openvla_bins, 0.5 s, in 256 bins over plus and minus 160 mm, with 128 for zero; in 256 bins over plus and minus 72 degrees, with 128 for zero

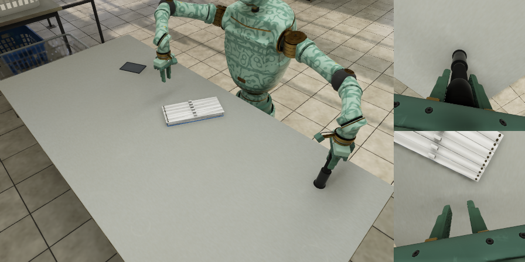R -159 -275 1422, 1 72 70, -60 56 -57, 30. L 509 118 1046, 1 72 69, 24 -68 70, 34. Base. Camera 965, -1 -72 -70

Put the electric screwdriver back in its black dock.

128 128 128 128 128 128 69 128 123 123 128 128 128 140 128 128 128
